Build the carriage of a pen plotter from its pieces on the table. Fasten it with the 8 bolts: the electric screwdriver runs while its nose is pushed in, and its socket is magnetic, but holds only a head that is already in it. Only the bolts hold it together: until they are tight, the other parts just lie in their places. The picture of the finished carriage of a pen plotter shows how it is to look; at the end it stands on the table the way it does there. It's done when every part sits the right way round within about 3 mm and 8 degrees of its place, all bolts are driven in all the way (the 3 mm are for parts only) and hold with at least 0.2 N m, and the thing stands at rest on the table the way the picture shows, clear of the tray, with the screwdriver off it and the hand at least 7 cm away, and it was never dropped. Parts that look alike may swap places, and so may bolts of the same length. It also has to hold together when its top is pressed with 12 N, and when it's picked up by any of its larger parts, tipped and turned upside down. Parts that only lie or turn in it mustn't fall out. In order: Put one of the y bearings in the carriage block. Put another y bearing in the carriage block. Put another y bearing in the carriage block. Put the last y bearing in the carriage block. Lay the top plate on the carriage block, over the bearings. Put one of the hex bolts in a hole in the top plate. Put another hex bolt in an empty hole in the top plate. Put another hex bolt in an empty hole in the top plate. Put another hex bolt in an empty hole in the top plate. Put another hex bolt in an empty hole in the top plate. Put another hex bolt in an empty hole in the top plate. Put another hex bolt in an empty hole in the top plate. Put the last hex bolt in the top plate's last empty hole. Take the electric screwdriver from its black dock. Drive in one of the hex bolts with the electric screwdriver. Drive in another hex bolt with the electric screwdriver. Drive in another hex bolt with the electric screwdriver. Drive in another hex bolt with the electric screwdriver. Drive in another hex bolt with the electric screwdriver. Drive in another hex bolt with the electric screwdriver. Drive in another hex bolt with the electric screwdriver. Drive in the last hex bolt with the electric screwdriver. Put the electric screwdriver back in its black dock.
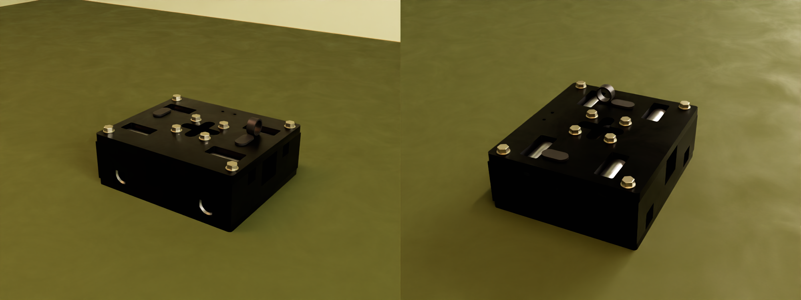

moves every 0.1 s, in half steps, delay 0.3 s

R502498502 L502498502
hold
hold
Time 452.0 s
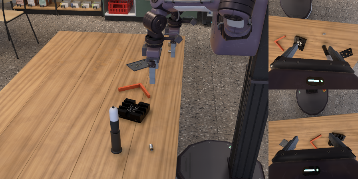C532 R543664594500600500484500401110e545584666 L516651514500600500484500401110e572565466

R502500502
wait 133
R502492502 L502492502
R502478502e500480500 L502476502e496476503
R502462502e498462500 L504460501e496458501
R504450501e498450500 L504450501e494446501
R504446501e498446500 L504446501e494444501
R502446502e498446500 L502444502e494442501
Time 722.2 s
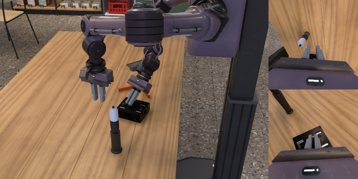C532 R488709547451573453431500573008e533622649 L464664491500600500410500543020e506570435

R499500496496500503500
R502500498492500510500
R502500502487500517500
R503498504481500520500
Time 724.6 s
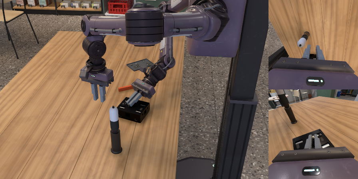C532 R488709547434542437431500572008e541631648 L464664491500600500410500543020e506570436

hold
hold
hold
R502500502
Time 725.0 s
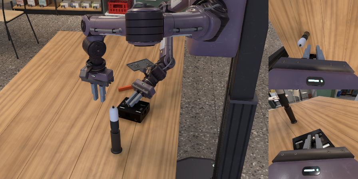C532 R488709547434542437431500572014e540631647 L464664491500600500410500543020e506570435

hold
hold
hold
hold
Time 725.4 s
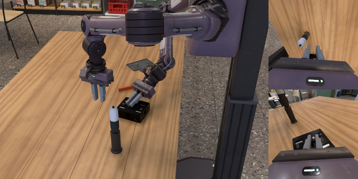C532 R488710547434542437431500572014e540631647 L464664491500600500410500543020e506570435

hold
hold
hold
hold
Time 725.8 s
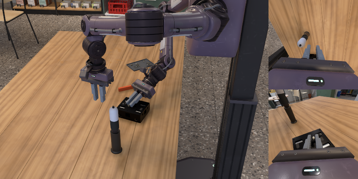C532 R488710547434542437431500572014e541631647 L464664491500600500410500543020e506570435

hold
hold
hold
hold
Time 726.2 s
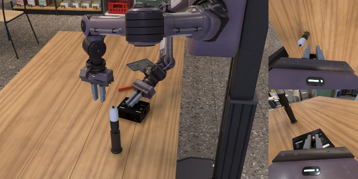C532 R488710547434542437431500572014e541631647 L464664491500600500410500543020e506570435

hold
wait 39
R502496502
R504494501
R507486505
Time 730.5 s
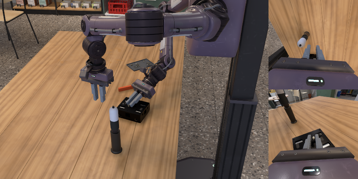C532 R488710547434542437431500572014e541631647 L464664491500600500410500543020e506570435

R512476512500502500500
R518464521495504495500
R518456531488508490500
R516454542483514483500
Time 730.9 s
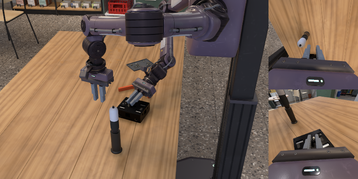C532 R489707548434542438431500572014e541630648 L464664491500600500410500543020e506570435

R511456557477518474500
R509464570473522466500
R508476578475522464500
R509486584479522463500e550438540
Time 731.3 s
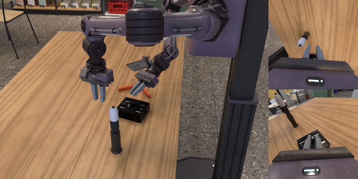C532 R493698556434543439438515577014e546624656 L464664491500600500410500543020e506570435

R510490586483524462500
R512494585483524462500
R510498586485524464500
R508502588488524466500
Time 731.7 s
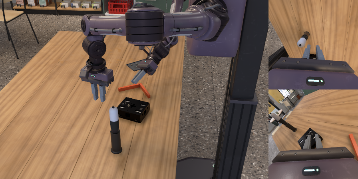C532 R494693574436551442460543581014e558611667 L464664491500600500410500543020e506570436

R509504590488526466500
R511504592489526465500
R513506591489526465500
R511508590489528465500
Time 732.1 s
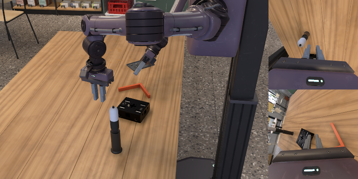C532 R496693593441561447490559580014e571599672 L464664491500600500410500543020e506570436

R513508589491528465500
R513506589493528465500
R512508587493528465500
R510510588494528467500
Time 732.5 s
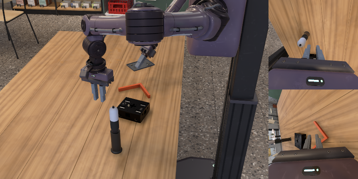C532 R498695614449572454523564573014e582593673 L464664491500600500410500543020e506570436

R513514589496530466500
R515514591498530466500
R516512587498530466500
R516514585498530466500
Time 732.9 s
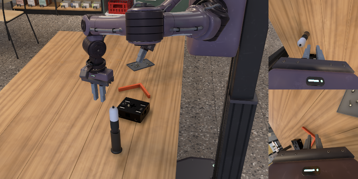C532 R500697634460582460555557561014e586590672 L464664491500600500410500543020e506570436

R515516583500530465500
R513518581502532465500
R515520581504532465500
R515520581504534467500e443510498
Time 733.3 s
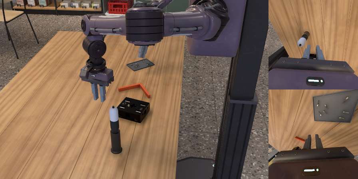C532 R504700654474590466580540544014e583591673 L464664491500600500410500543020e506570436

R514524577504534469500
R511526569503532473500
R512530555502530477500
R508526541503526485500
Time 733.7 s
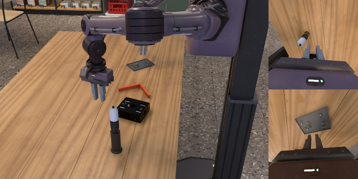C532 R506705672490595472596516521014e573593673 L464664491500600500410500543020e506570436

R506518523502516491500
R504510509501508496500
hold
hold
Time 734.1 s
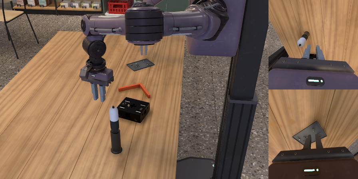C532 R508712684499597474600501500014e562598671 L464664491500600500410500543020e506570436

hold
hold
hold
hold
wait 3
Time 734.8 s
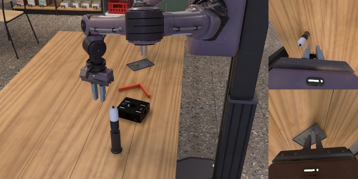C532 R508713685499597474600500498014e560599670 L464664491500600500410500543020e506570436

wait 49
R502502498
R500510498
R499522496500502500503
R501532496500502500503
R501534496500502500503
R503528495500500500503
R502516498500500502503
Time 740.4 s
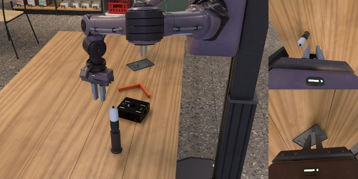C532 R508716684499597474600500497014e559601670 L464664491500600500410500543020e506570436

R502506500500500502496
hold
hold
R504500497502500500506
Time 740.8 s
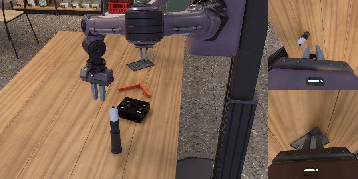C532 R508722684499596474600500497017e556604668 L464664491500600500410500543020e506570436

hold
R502500498500500500500
hold
hold
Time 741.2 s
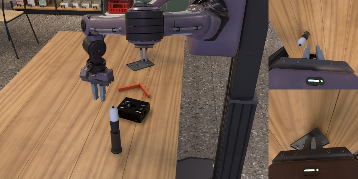C532 R508722684499597474600501497013e556604668 L464664491500600500410500543020e506570436

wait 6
R502500498500500500487
hold
hold
hold
hold
hold
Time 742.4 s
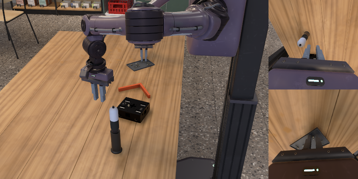C532 R508722684499597474600500497013e556605668 L464664491500600500410500543020e506570436

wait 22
R502498498
R502494498
R502486498500498502500
R502472489499490506500
R502460479498482511500
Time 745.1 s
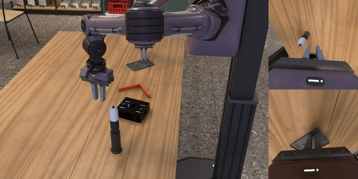C532 R508722684499597474600500497008e556605668 L464664491500600500410500543020e506570436

R501456461497472515500
R500456443497462519500
R499460429498458523500
R497466419498458525500
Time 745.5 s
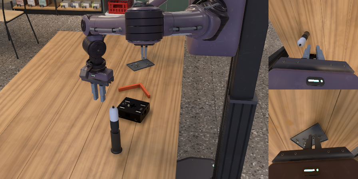C532 R508716681496596473600506507008e561601670 L464664491500600500410500543020e506570435

R498472415498460523500
R500474414498460523500
R502476412500462522500
R502478410500464524500
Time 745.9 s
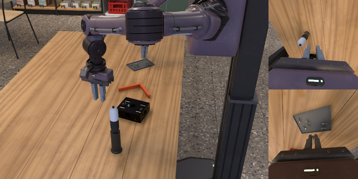C532 R507709667490595470592521534008e572595672 L464664491500600500410500543020e506570436

R501480408502464524500
R501484408502464522500
R499486409502464524500
R498486411504464524500
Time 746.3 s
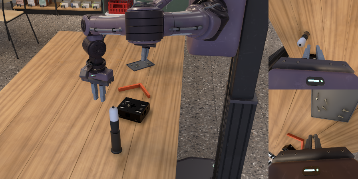C532 R507703646482592466570537561008e579592673 L464664491500600500410500543020e506570436

R500488411504466524500
R500488411504466524500
R499490409506466523500
R497490409507468525500e467510500
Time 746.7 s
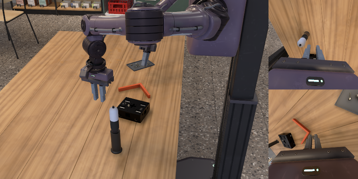C532 R507701628476590463547544577008e581592673 L464664491500600500410500543020e506570436

R499492407507468525500
R497492407507468527500
R499496407509468525500
R497496409509468525500e439526491
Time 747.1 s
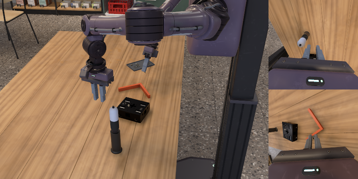C532 R506698606469586460513545588008e577594673 L464664491500600500410500543020e506570436

R497496409509468527500
R496498413511468528500
R496502411511468528500
R494506414513468528500
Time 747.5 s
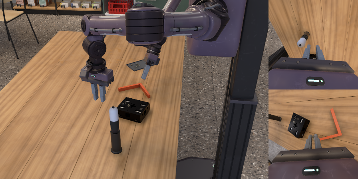C532 R506698585463583457482539590008e566599671 L464664491500600500410500543020e506570436

R493510416513468528500
R492512422514468530500e435542455
R492516432513472528500
R492518447513476524500
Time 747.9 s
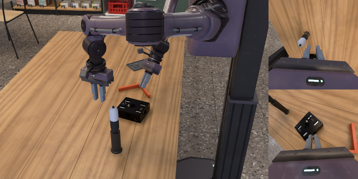C532 R504699566457578455453523585008e552608666 L464664491500600500410500543020e506570436

R495516464509482517500
R497510482504488511500
R499504494501494506500
hold
